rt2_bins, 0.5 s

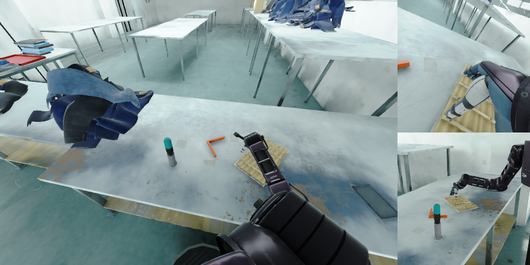R 377 -553 102, 21 -3 -98, 18 -98 7, 81, tips 13 -11 103, 18 88 105, 3 90 105, -10 90 102, -24 88 86. Base. Head -34 44. Camera 118 -49 694, 59 -40 -70, -56 -83 0

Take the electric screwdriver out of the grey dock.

0 140 168 135 77 138 166 0 128 128 128 128 128 128 128 128 128 128 128 128 128 128 128 128 128 128 128 128
